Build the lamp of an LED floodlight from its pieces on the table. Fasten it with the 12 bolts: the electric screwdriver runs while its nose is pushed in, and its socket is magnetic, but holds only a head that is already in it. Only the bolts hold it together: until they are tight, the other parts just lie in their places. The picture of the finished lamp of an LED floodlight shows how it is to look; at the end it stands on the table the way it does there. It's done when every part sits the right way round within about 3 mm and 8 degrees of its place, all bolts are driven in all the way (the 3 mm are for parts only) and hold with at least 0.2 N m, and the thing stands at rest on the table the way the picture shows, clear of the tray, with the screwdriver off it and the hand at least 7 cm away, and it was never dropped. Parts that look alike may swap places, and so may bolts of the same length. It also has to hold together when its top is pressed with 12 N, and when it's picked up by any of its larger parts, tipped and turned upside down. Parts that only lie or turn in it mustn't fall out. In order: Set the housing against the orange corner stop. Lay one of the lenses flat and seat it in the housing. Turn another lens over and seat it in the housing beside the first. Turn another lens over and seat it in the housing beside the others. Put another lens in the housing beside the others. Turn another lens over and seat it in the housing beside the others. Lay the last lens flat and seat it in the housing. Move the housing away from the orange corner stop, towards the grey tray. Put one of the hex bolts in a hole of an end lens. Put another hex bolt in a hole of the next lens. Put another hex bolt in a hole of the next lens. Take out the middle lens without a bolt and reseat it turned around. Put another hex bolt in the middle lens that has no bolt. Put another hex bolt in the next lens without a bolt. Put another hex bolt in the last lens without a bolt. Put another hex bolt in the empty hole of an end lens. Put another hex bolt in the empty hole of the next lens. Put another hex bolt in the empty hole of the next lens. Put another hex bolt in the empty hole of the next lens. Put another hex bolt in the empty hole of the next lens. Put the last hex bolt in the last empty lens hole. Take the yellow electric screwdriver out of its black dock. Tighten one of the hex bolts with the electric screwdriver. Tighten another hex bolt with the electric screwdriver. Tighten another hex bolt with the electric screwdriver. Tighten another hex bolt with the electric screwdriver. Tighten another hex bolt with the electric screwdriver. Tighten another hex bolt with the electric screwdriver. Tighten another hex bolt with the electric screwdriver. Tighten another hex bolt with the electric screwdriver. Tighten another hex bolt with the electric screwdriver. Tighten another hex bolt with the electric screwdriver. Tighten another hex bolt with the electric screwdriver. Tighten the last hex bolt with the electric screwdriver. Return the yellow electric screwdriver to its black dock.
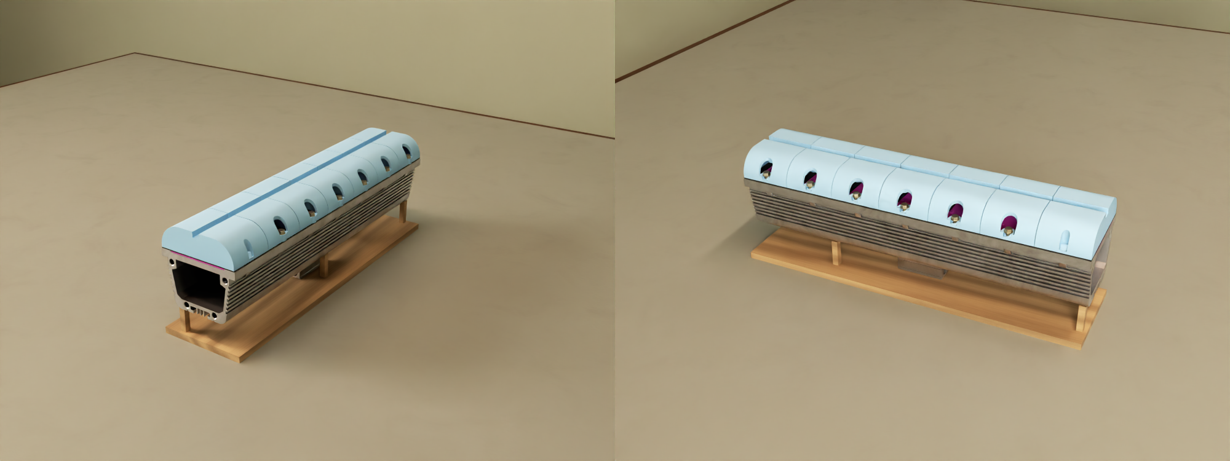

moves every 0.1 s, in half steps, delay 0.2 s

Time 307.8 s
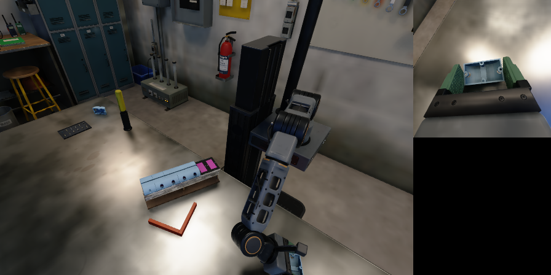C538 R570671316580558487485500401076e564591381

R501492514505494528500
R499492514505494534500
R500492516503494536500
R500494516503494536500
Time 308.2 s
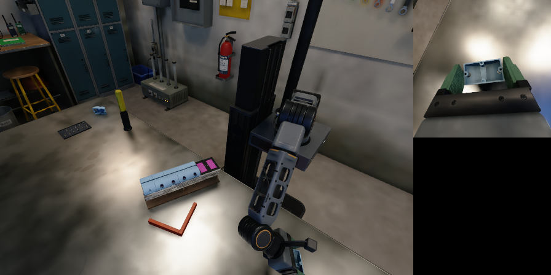C538 R570669318568573492488500401076e568581382

R500496516503494536500
R500496516503494536500
R500498516503494536500
R500500516503494536500
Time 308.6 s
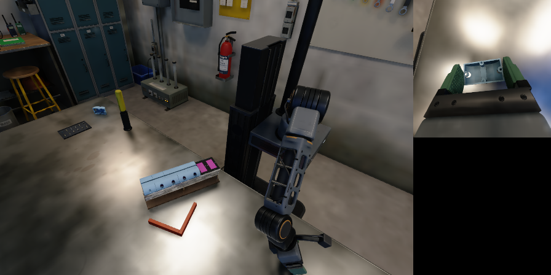C538 R570668322546589496492499400076e574570384

R500500516503494536500
R500500516503494536500
R500502516502494536500
R500504516502494536500
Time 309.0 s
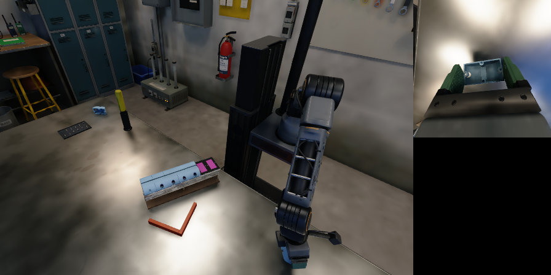C538 R570668325520598499497500400076e581563386

R500502516502496536500
R500504518500494536500
R502506518499494534500
R500506516500494536500
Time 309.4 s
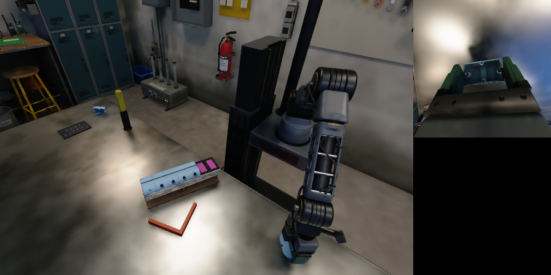C538 R570669329493600500501500400076e588559387

R499506514500494536500
R500508516500494536500
R500510516498494536500
R500512516498494536500
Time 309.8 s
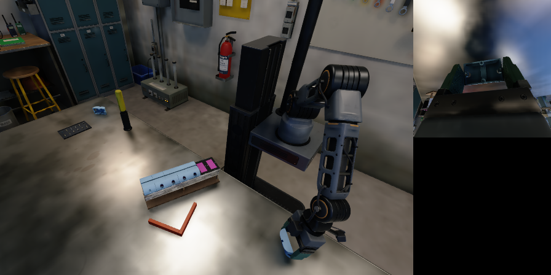C538 R570670332467594498506500400076e594558387

R499510514497496532500
R499508512497496526500
R501510508498496516500
R500514504499498508500
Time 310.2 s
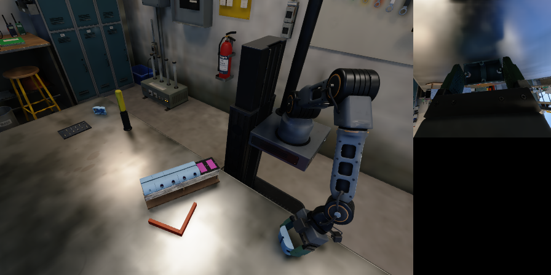C538 R570673335445584494510499400076e600560385

R500512502500500504500
hold
hold
hold
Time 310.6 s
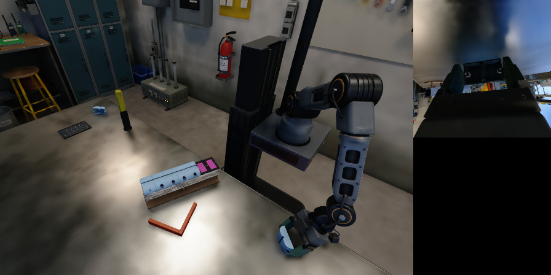C538 R570675336442581494511500401076e601562383

hold
hold
hold
hold
R500502500500500500518
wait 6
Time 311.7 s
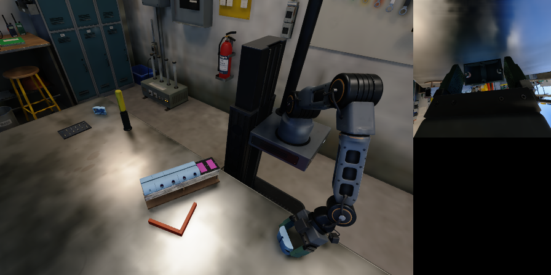C538 R570675336442581494511500401089e601562383

hold
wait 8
R500498500500500498500
R498498500499500494500
R498496500501500490500
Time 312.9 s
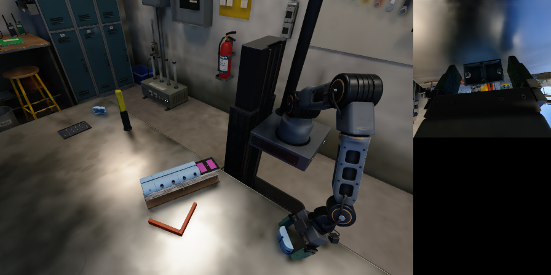C538 R570675336443582494511500401094e600562383

R498492500502500482500
R498490500503500474500
R498490500505500467500
R498490498505500465500
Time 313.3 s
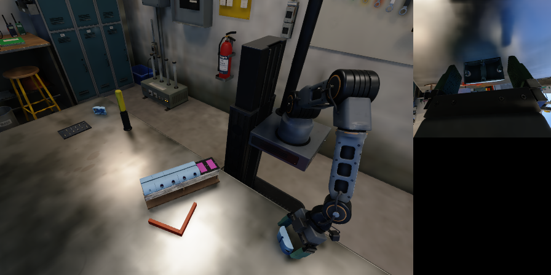C538 R570674336454589495510500401094e597559386

R498492498502500464500
R496492500502500464500
R496494500504500463500
R498496500504500463500
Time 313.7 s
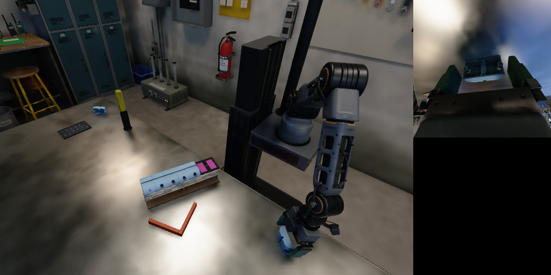C538 R569672336479598498510500401094e590556389

R500496500504500463500
R498496500502500464500
R498498498502500464500
R498500500504500463500
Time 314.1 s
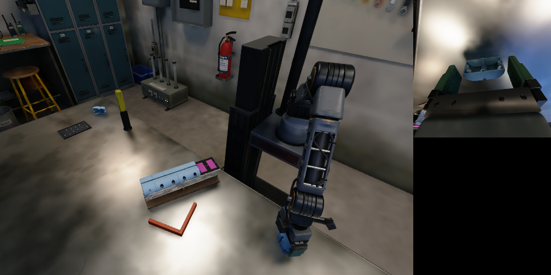C538 R568671336507600501510500401094e583558389

R498500500504500463500
R498500500502500464500
R498502500502500464500
R496502500502500464500
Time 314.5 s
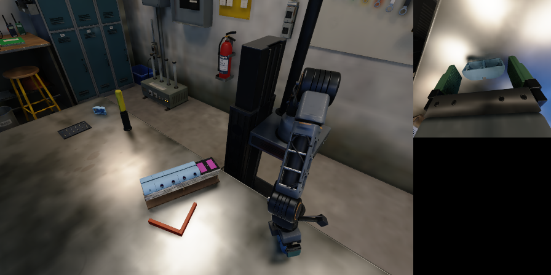C538 R568671336534594504511500401094e576563388

R496504500504500463500
R498504500504500463500
R498506500502500464500
R496508500503500466500
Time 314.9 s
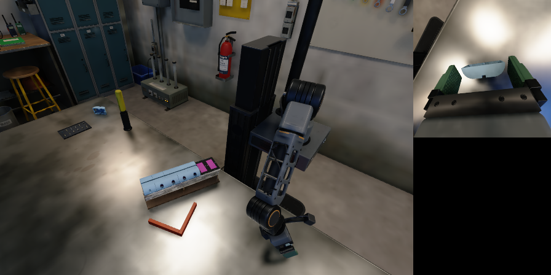C538 R567671336559581506511500401094e568572386

R498510500505500467500
R498510500503500470500
R498506500502500478500
R500504500501500486500
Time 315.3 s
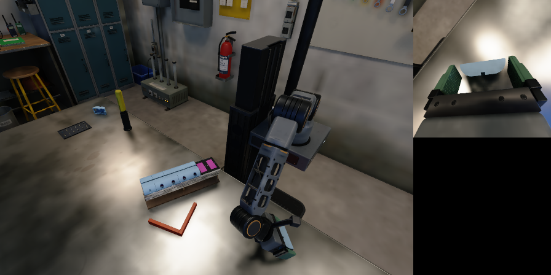C538 R566673336577563508511500401094e562584384

R502502500501500494500
hold
hold
hold
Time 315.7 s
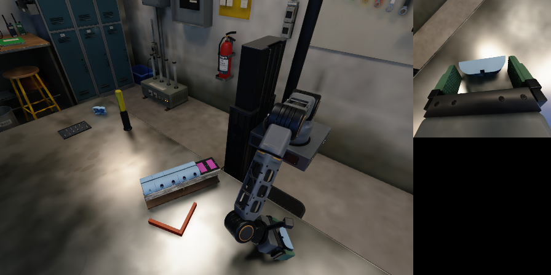C538 R566674336581558509511500401094e561587384

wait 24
R498502498500500498500
R497504494500502496466
hold
hold
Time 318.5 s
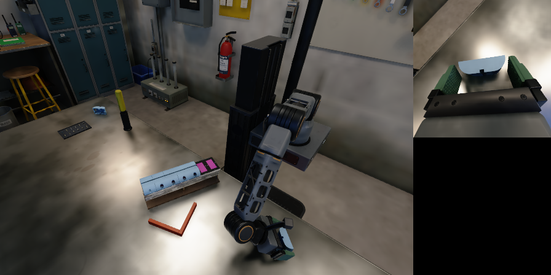C538 R566674336582557508510500401094e560589384

hold
hold
hold
hold
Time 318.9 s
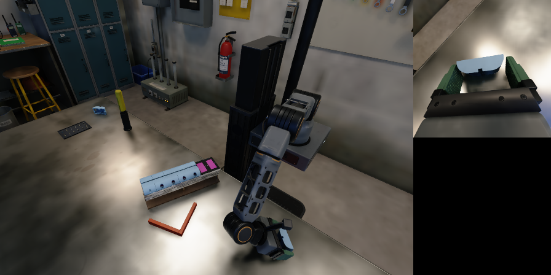C538 R566674336582557508510500400077e560589384

hold
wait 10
R500490500
R500480500500498502500
R500476502499496510500
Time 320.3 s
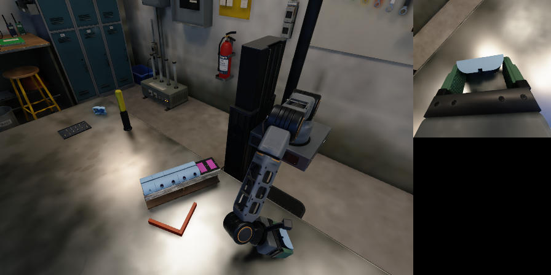C538 R566674336582557508510500401075e560588384

R500478504498496520500
R501478506497494528500
R501476508495492533500
R501476508495492535500
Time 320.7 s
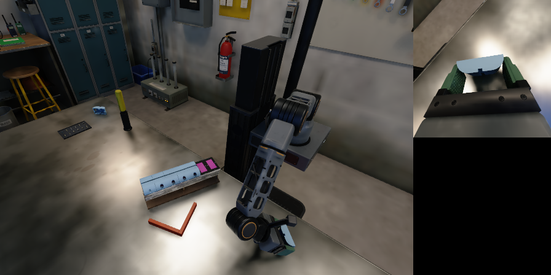C538 R566669336575565509512500401075e564579385

R501476506495492535500
R501476506493492533500
R501476506493492533500
R501474508493492535500
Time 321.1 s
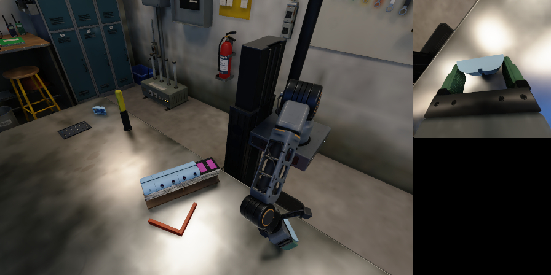C538 R566664338555583510519500402075e571565389

R501474508493492535500
R501476508493492533500
R501478508491492533500
R501476508491492533500
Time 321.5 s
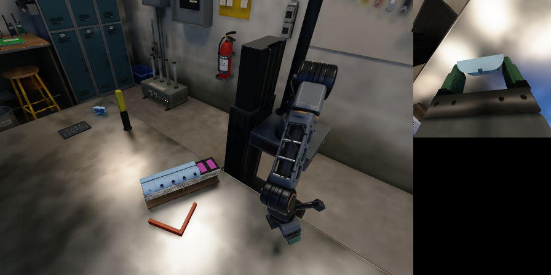C538 R567658339531595508525500403075e579555394

R501476508491492533500
R501476508491492533500
R501476508491492533500
R501476508489494533500
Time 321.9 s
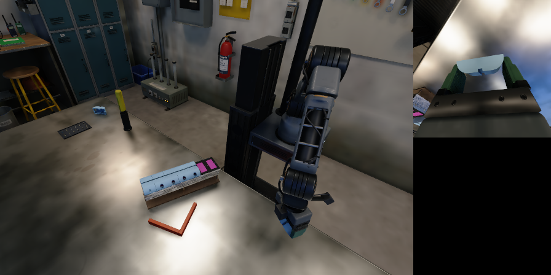C538 R567653341506600502531500405075e586546401

R501476508489494533500
R501476508489492531500
R501476508487492531500
R501476508487492533500
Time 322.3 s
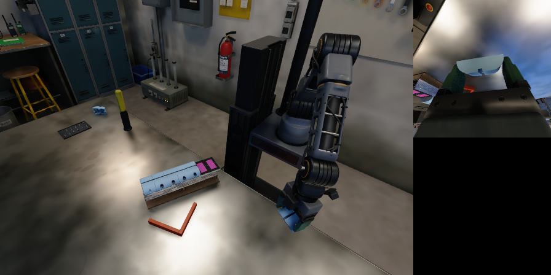C538 R567648343481598493536500407075e593541407

R501478508487492531500
R501480508487492529500
R501480506487494527500
R500484504490496521500
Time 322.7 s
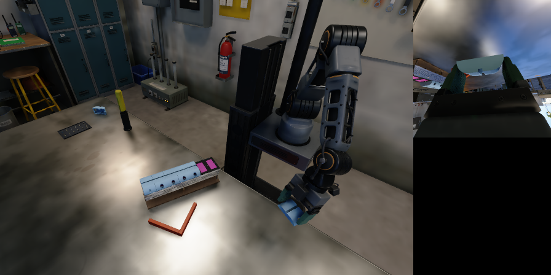C538 R567643345459589481541500409075e597537413

R500488502493496515500
hold
hold
hold
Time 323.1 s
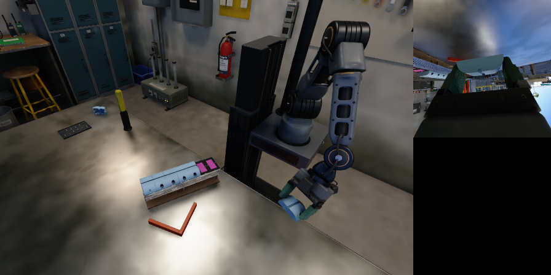C538 R567640345448581474545500411075e599536415

hold
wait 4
B495500500
B485500500
B474500500
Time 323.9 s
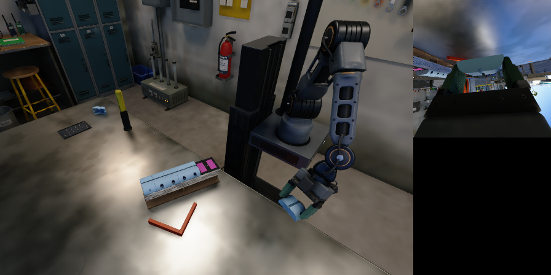C538 R567640345448581474545500410075e599536415

B464500500
B455500500
B448500500
B442500500
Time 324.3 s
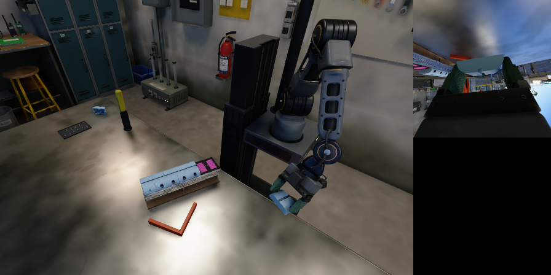C538 R558640354448581474545500410075e587536425

B438500500
B434500501
B434500501
B434500500
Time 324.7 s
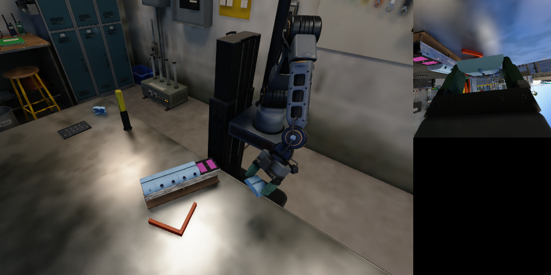C538 R538640371448581474545500410075e567536443

B437500500
B441500500
B447500500
B454500500
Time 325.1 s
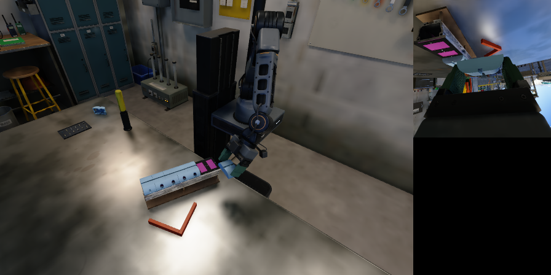C538 R516640389448581474545500411075e546536461

B464500500
B473500500
B483500500
hold
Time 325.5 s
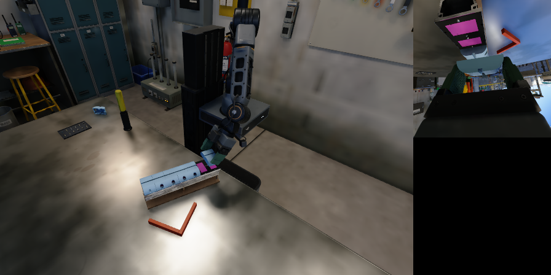C538 R502640401448581474545500411075e533536472

hold
hold
hold
hold
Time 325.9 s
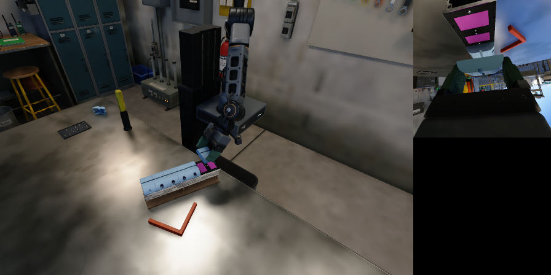C538 R500640403448581474545500411075e532536473

hold
hold
hold
hold
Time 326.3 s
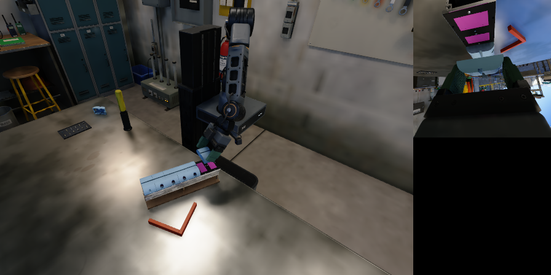C538 R500640403448581474545500411075e532536473

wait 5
R500506500
R498516500
R496528500
R494540499
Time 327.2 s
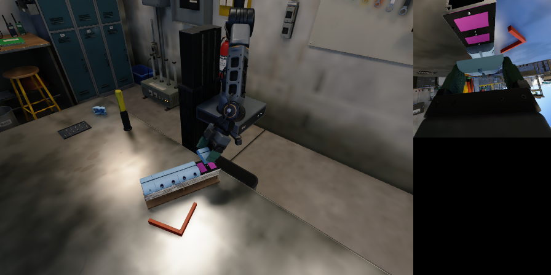C538 R500641403448581474545500411075e532537471

R494538497
R494528497
R496514500
R500504500
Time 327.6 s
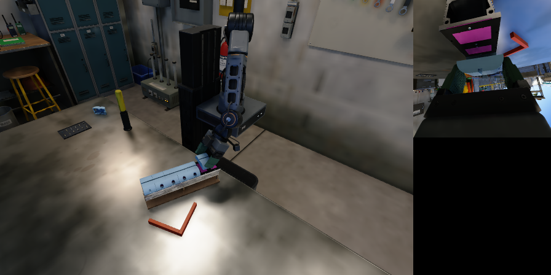C538 R498649403448581474545500411075e530540465

hold
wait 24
R498502500
R496508500
R494516501
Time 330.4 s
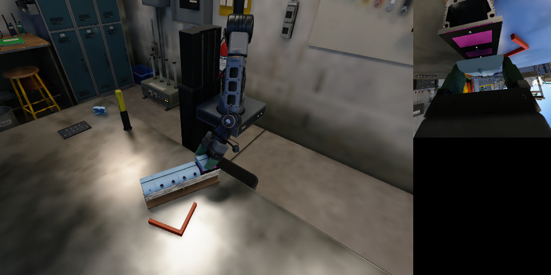C538 R498650403448581474545500411075e530540465

R494520501
R494520501
R496516500
R498510498
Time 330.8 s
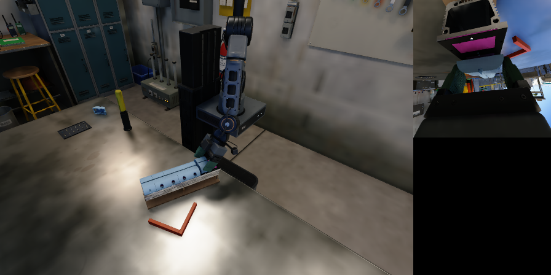C538 R497654403448581474545500411075e529542462

R498506498
hold
R496508498
hold
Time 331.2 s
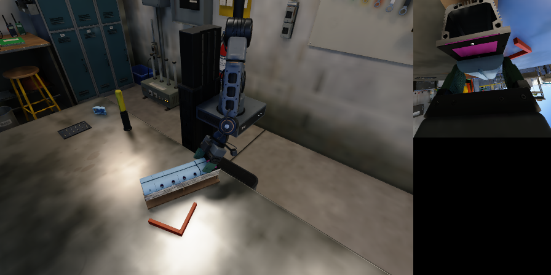C538 R497655403448581474545500411075e529543461

R496506498
hold
hold
hold
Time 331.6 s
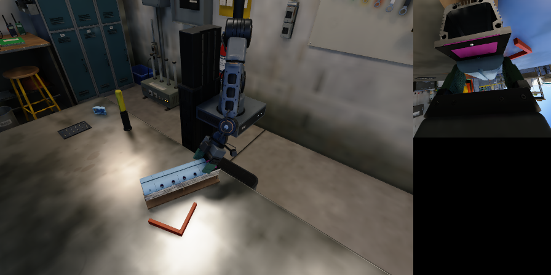C538 R496655402448581474545500411075e529543461

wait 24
R496504500500502500520
hold
hold
hold
hold
hold
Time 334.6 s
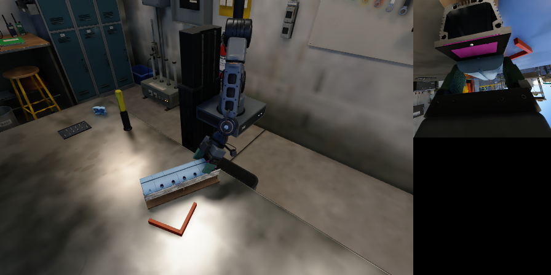C538 R496656402448582474544500410085e529543460

R502498500
hold
hold
hold
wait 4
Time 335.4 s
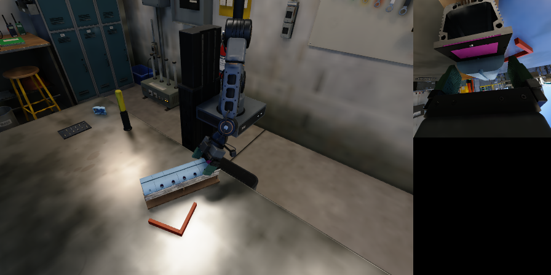C538 R496656402448581474544500410094e529543460

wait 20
R500494500
R504480502
R505468506500504500500
R503462512502510498500
R498466518501518494500
